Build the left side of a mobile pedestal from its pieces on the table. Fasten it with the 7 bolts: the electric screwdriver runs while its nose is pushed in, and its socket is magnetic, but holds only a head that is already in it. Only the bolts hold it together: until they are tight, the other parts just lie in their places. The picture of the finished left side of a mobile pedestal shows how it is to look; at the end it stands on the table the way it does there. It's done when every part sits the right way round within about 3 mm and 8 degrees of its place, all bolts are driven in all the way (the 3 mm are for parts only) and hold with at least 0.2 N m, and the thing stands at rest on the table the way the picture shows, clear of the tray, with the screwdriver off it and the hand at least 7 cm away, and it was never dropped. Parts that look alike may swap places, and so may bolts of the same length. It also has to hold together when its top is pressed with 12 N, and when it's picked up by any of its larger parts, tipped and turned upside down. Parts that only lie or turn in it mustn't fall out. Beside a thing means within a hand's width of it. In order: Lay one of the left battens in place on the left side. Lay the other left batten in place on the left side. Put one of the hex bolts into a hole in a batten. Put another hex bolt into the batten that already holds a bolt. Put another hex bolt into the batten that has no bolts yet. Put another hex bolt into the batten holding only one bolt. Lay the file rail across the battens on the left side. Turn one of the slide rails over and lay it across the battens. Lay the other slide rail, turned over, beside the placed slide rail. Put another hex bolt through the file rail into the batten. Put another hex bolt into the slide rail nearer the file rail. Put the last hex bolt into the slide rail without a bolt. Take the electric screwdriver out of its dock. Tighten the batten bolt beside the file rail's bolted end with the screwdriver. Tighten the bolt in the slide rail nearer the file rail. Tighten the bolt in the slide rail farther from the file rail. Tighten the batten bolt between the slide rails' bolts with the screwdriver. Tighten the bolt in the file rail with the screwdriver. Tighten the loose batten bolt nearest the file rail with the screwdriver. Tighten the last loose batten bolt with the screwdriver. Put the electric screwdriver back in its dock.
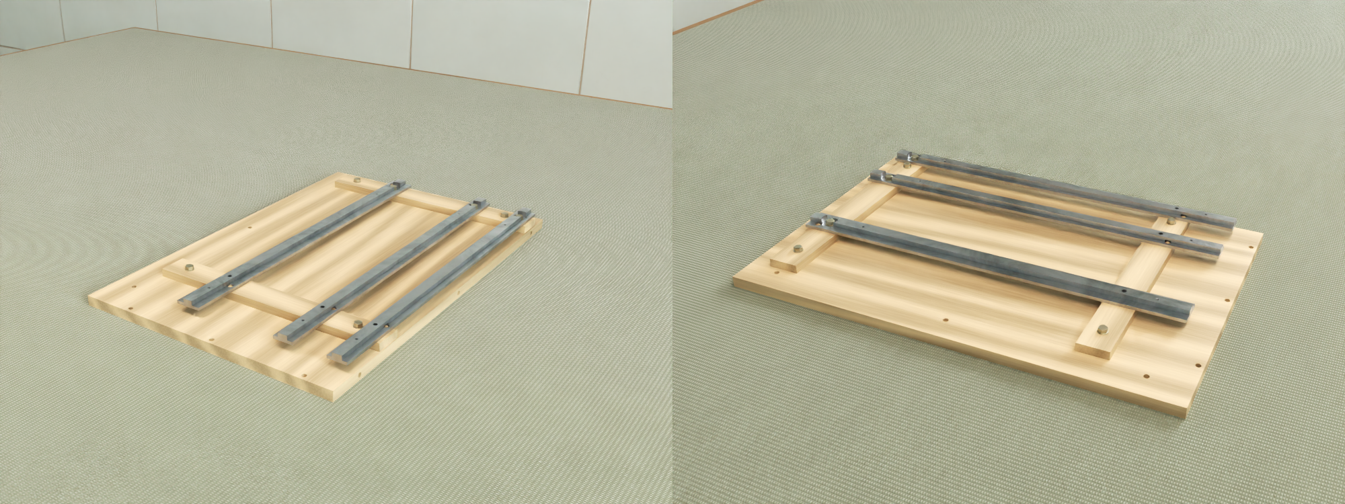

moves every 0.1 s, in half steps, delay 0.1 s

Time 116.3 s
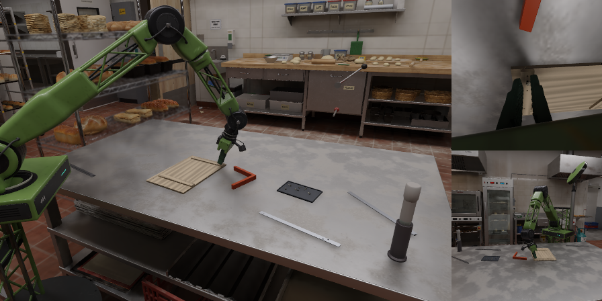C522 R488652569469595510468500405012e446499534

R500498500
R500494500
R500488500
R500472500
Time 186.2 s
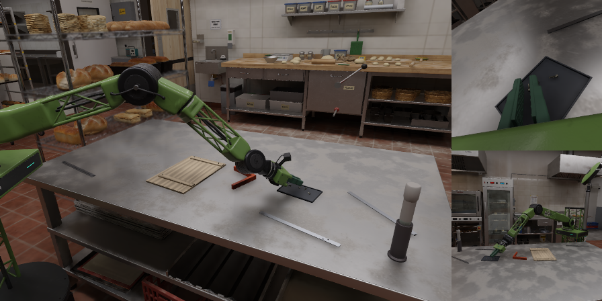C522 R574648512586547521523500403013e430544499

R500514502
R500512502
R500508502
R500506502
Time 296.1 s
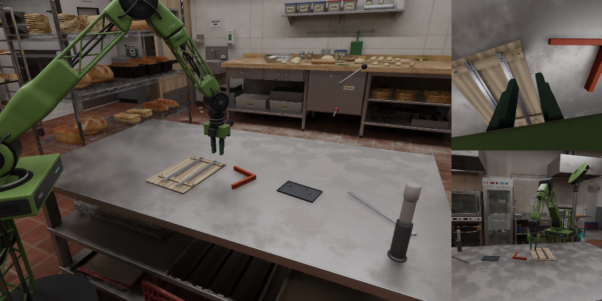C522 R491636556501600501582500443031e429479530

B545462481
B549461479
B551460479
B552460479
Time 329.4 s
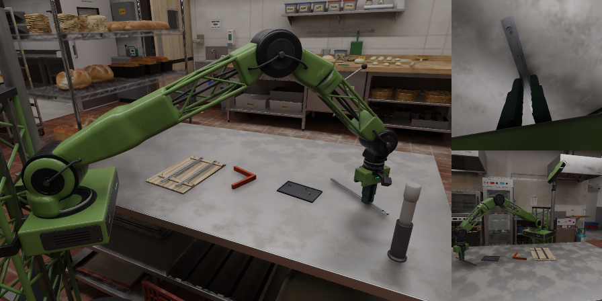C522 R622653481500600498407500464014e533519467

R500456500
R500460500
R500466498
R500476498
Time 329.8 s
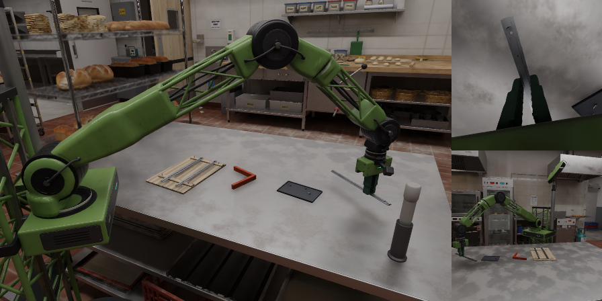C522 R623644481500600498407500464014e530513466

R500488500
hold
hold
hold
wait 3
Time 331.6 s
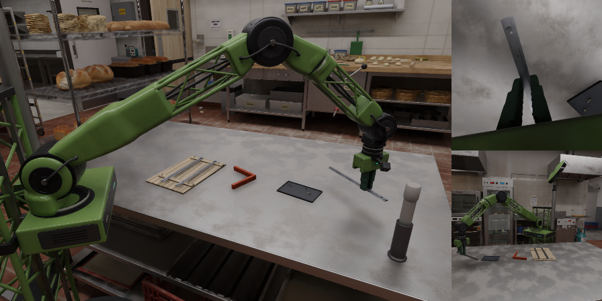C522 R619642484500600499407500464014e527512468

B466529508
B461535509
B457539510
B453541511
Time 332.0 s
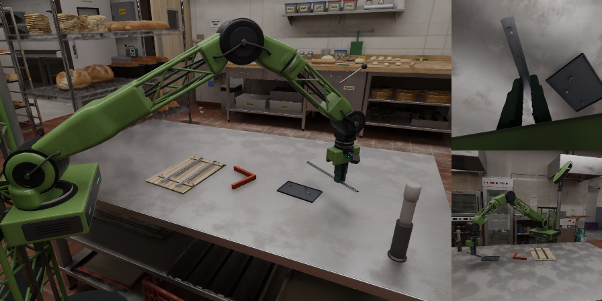C522 R599642500500600499408500461014e509512481

B452543511
B453545511
B455544511
B457541510
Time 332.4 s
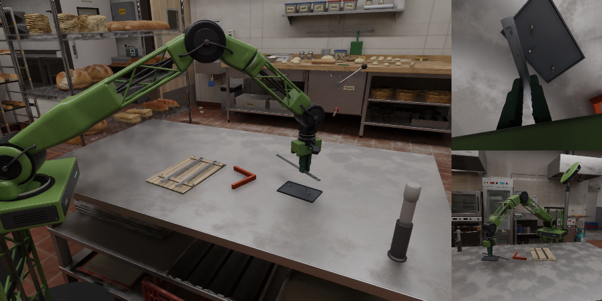C522 R571642522500600498409500458014e483512499

B461538509
B466534508
B472529507
B479522506
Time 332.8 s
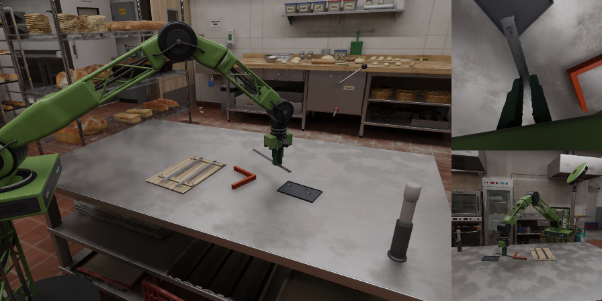C522 R549642540501600498410500456014e459512515

B486514504
B493507502
hold
hold
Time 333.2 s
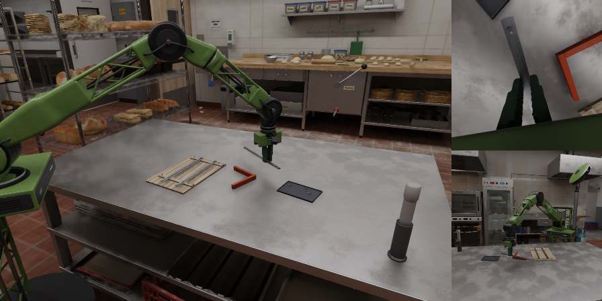C522 R541642546501600498411500455014e450512522

hold
hold
hold
hold
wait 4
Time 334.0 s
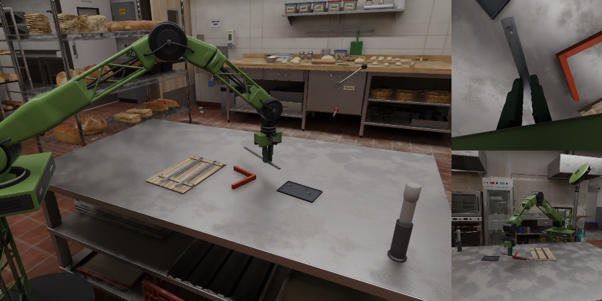C522 R541642546500600499411500455014e450512521

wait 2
R498500500500504500500
R494500501500510500500
R488498502500520500500
R481496503500534500500
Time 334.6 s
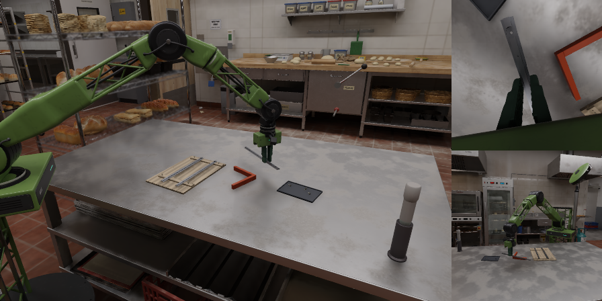C522 R540642546501600498408500460014e450511522

R475496507502548500500
R471498508502558500500
R469498508500562502500
R465498507500562502500
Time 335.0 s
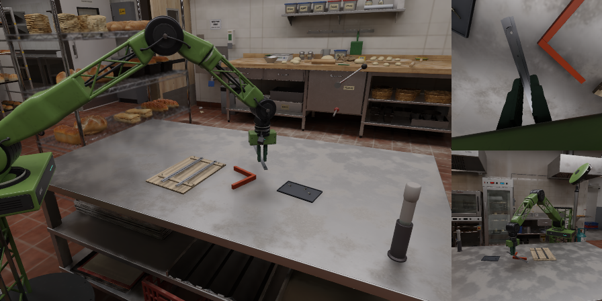C522 R535642547500600499400500499014e447507522

R465498505500564500500
R465496505502566500500
R465500507502564500500
R467502507500564500500
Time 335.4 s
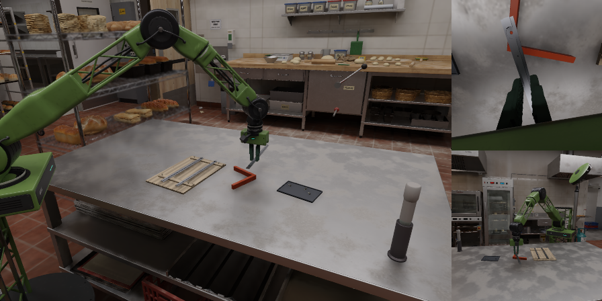C522 R527641549499600499412500547014e444502524

R466500509500564502500
R466496509502564502500
R464496509502564500500
R464496509500564500500
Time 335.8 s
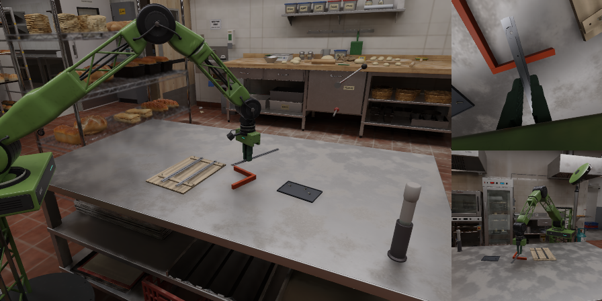C522 R519641551498600500445499584014e441498525

R464498509500564500500
R465498507500566500500
R467498507500566500500
R467500507500564500500
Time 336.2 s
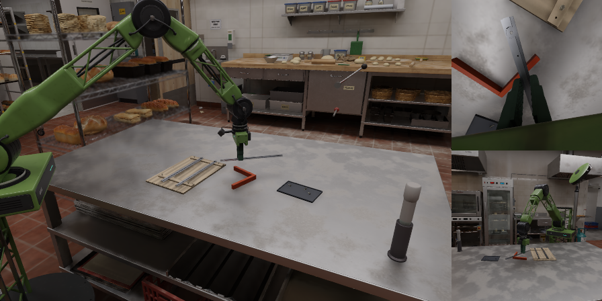C522 R512641553499600500493499600014e437493527

R467498507500564500500
R467496507502564500500
R465496507502564500500
R467498507500564500500
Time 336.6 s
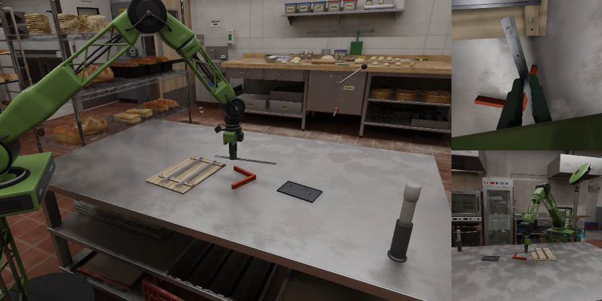C522 R504641555499600502542499591014e434490528

R465500507500564500500
R465500507500564500500
R465496507500566500500
R467496507500566502500
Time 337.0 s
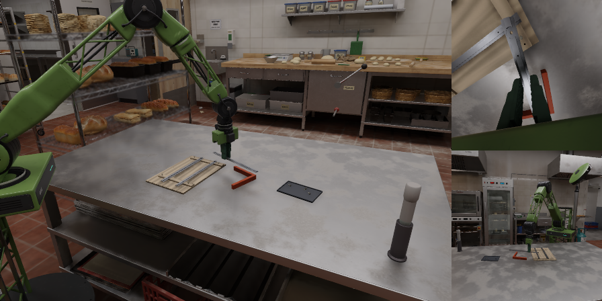C522 R497641556500600502581499559014e430486530

R467498507500564502500
R465498505500564500500
R465496505500564500500
R465498505500564500500
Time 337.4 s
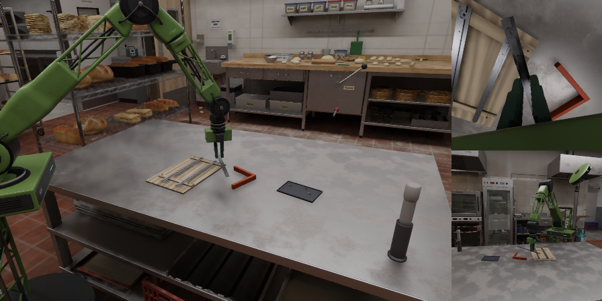C522 R489640557500600502599499512014e427483532

R467500507500564500500
R465500507500562502500
R469502508500556502500
R475508507500544500500
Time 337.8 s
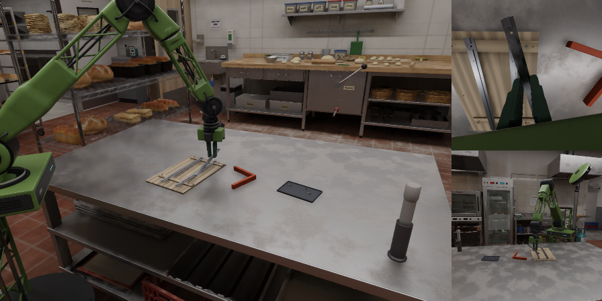C522 R481640559501600502593500464014e423480533

R483510504500530500500
R492512501500518500500
R496510499
hold
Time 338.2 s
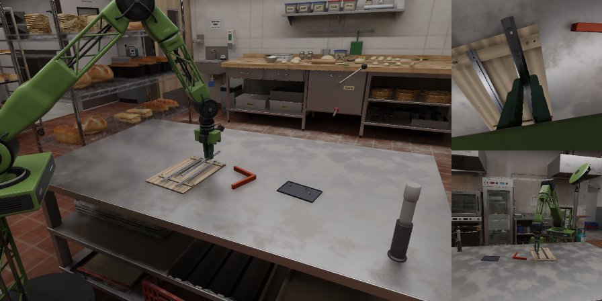C522 R478643559502600502584500446014e422480535

hold
hold
R500500500500502502500
hold
R500500500498500500500
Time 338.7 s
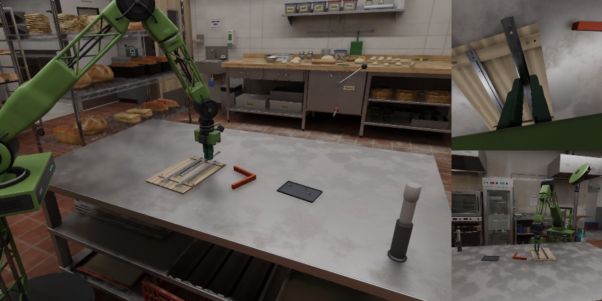C522 R478643559501600502584500445014e423480535

R500498500
R500498500500500500500
hold
hold
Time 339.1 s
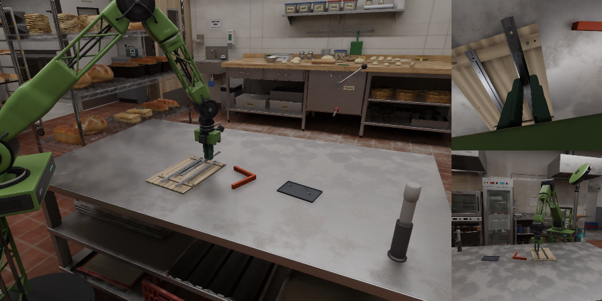C522 R478643560501600502584500445014e423480535

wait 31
R500502498
R503504492
R506508485
R509514477
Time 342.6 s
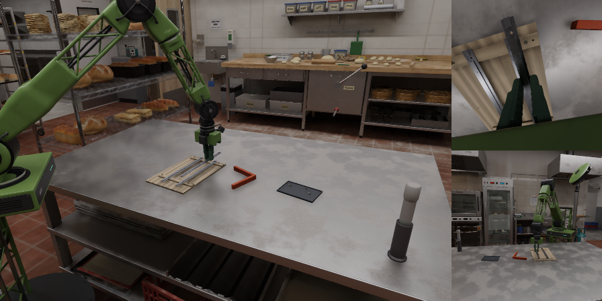C522 R479644558501600502584500445014e423480535

R510520473
R510522473
R507520479
R506520487
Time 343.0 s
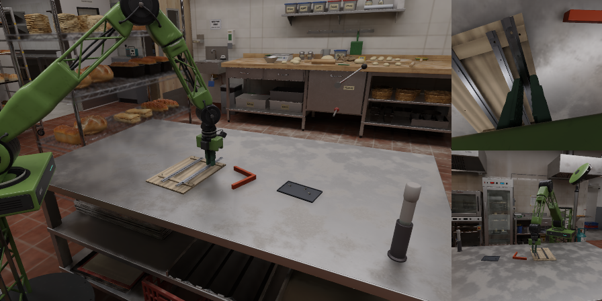C522 R481648553501600502584500445014e427483532

R503520492
R500518498
R500512500
R500508500
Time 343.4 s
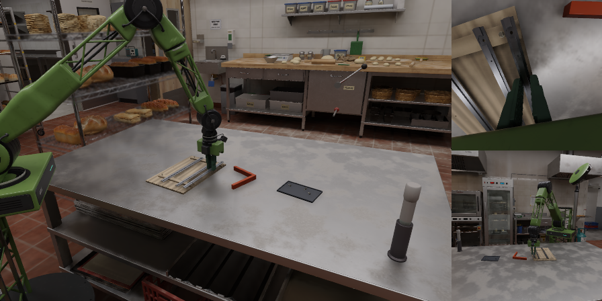C522 R481653551501600502584500445014e430486531

R500504500
R500504502
hold
hold
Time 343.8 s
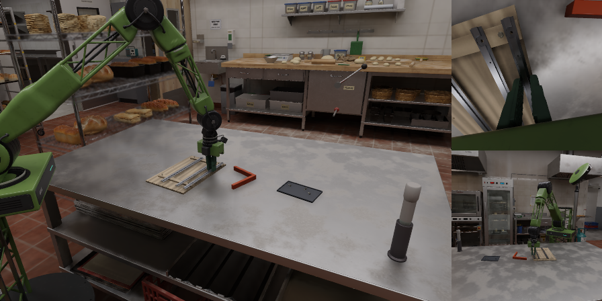C522 R481654551501600501584500445014e430487532

hold
R500500500
hold
hold
hold
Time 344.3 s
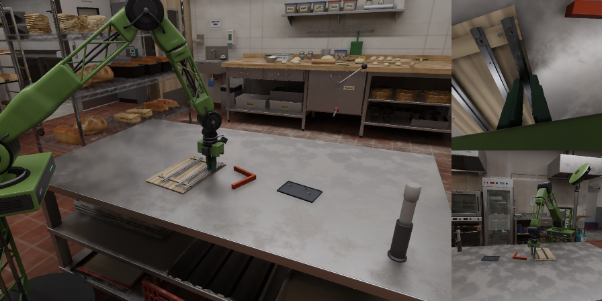C522 R481654551501600501584500445014e430487532

hold
hold
hold
hold
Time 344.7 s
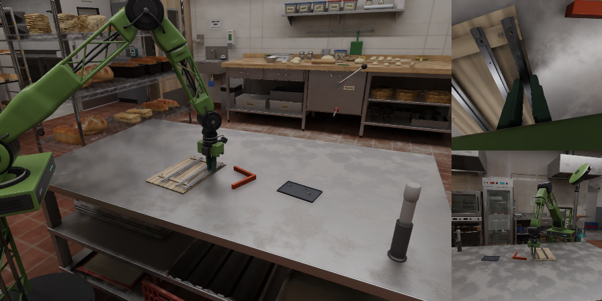C522 R481654551501600501584500445014e430487532

hold
hold
hold
hold
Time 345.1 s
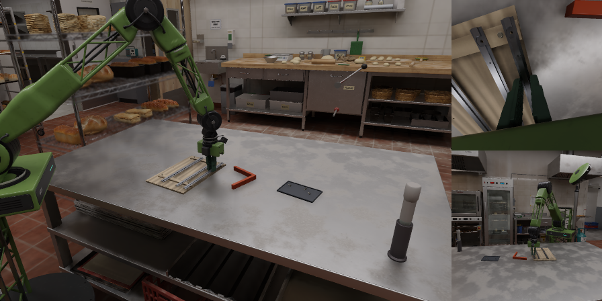C522 R481654551501600501584500445014e430487532

R500498500
R500496500
hold
R500500500500500502514
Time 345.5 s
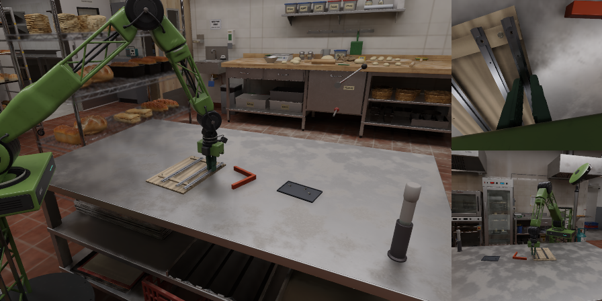C522 R481653551501600502584500445014e430487532

R500500500500500502505
hold
hold
hold
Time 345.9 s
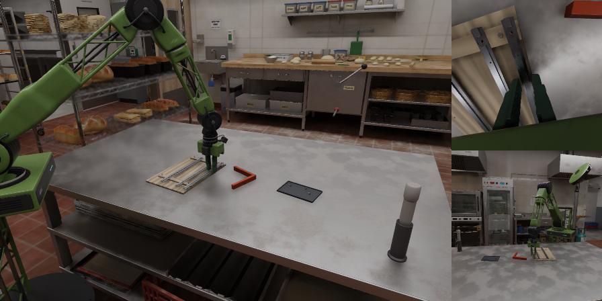C522 R481653551501600502584500445020e430487532

hold
R500498500
R500494500
R502486502
R505474507
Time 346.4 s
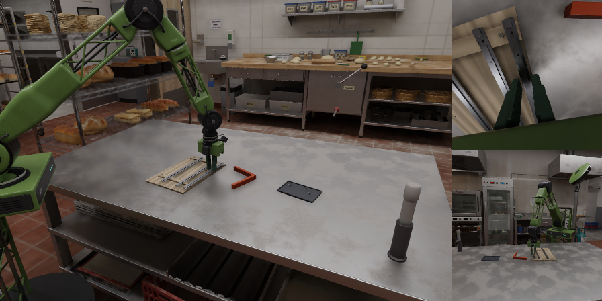C522 R481652552501600502584501445019e430487532

R510460514500500500506
R515450522
R518448529500500500510
R520452531
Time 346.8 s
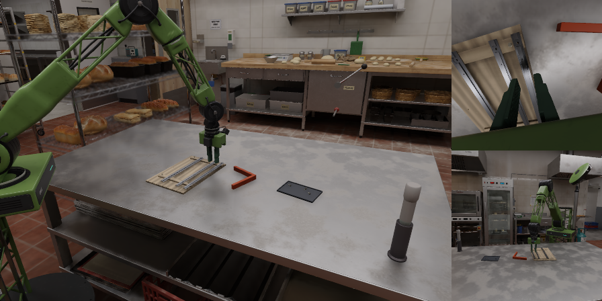C522 R484643555501600502584500445031e426482532

R516462527
R511476520
R507488511
R503496505
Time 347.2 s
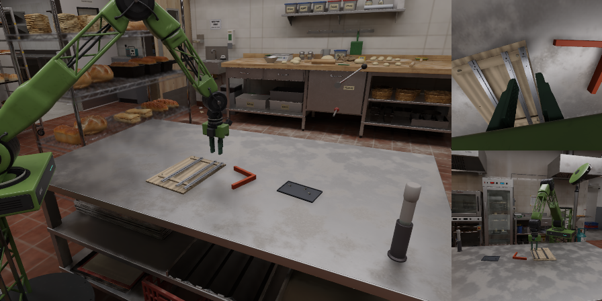C522 R487636561501600502584500445031e423479533

hold
R500500500
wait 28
B501499498
B508492488
B518481473
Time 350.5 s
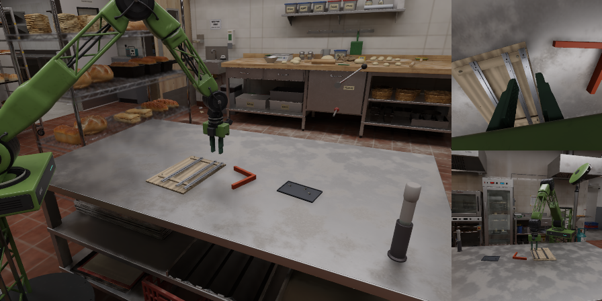C522 R488635560501600502584500445031e423479533

B528471459
B536465449
B540464445
B540467447
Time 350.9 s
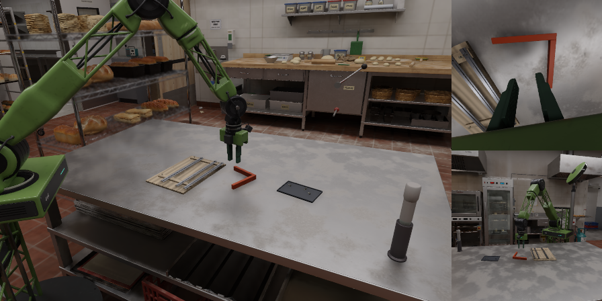C522 R510635530501600502577500436031e443479510

B534474455
B524483468
B512492484
hold
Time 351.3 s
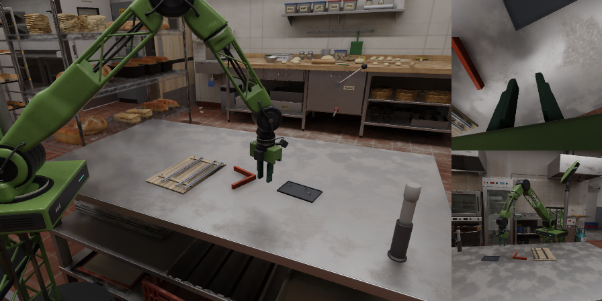C522 R534636491501600502567501426031e465479481

hold
hold
hold
hold
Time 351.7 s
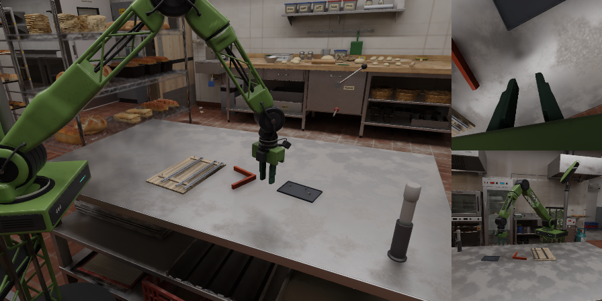C522 R535635490501600502567500425031e465479480

hold
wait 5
R502500502502498500500
R505502507506494499500
R512504514512488498500
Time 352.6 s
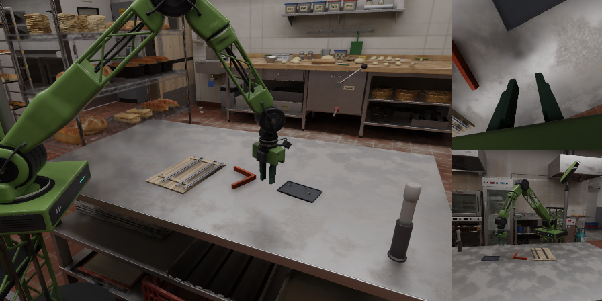C522 R535635490501600502567501426031e465479480

R521506521519480495500
R527508526525476493500
R526506528529474494500
R526504528529472492500
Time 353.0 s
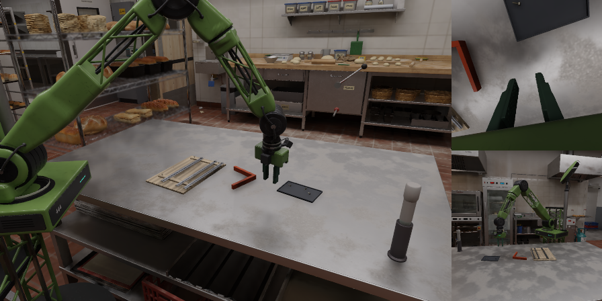C522 R539637494503599516577508436031e468482477

R526504530529472492496
R528504534531470492500
R531504535536468491500
R531502537538464491500
